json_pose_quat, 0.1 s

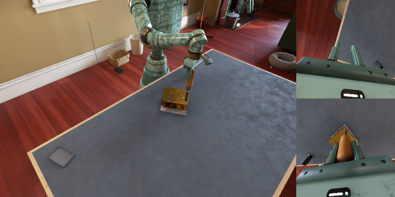R 587 -340 287, 1 -1 -100, 14 -99 1, 37. L 485 438 442, 30 14 -94, 10 -99 -12, 33. Base. Camera 1026 -1047 866, -54 50 -68, 68 74 0
{"right": {"position": [0.587, -0.340, 0.287], "rotation": [0.004, 0.998, 0.069, 0.006], "gripper": 0.037}, "left": {"position": [0.485, 0.438, 0.442], "rotation": [0.065, -0.985, -0.038, -0.156], "gripper": 0.033}, "base": [0.000, 0.000, 0.000]}

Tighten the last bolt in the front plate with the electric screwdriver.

{"right": {"position": [0.565, -0.355, 0.294], "rotation": [0.003, 0.998, 0.069, 0.005], "gripper": 0.027}}
